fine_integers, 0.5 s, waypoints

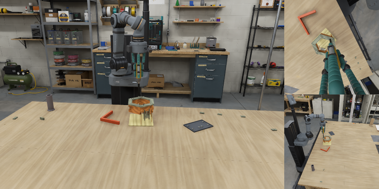R 414 163 275, 0 1 -100, -100 -10 -1, 30. Base. Camera 1678 296 595, -94 -8 -33, -9 100 0
41436,16275,27541,-23218,21010,49,2997,0,0,0

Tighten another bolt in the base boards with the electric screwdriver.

41436,16275,27141,-23219,21006,48,2016,0,41,0
